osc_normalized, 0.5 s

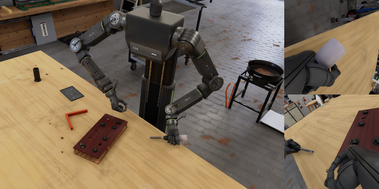R 255 -17 849, -46 73 -51, 89 34 -31, 0, tips 15 34 89, 16 43 91, 5 36 58, -9 34 52, -18 33 47. L 319 321 816, 94 31 12, 2 -42 91, 0, tips 30 -53 87, 17 -30 59, 5 -29 59, -7 -25 55, -18 -24 54. Base. Camera 1280 594 1787, -73 -37 -57, -50 86 8

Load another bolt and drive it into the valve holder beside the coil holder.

[0.150, 0.527, -0.123, -0.392, -0.341, 0.115, 1.00, 0.000, 0.000, 0.000, -0.001, -0.006, 0.000, 0.000, 0.000, 0.000, 0.000, 0.000, 0.000, 0.000, 0.000, 0.000, 0.010, -0.009, -0.013, 0.000, 0.000, 0.000, 1.00, 0.000, 0.000, 0.000, 0.000, 0.000, 0.000, 0.000, 0.000, 0.000, 0.000, 0.000, 0.000, 0.000, 0.000, 0.000, 0.000, 0.000, 0.000]
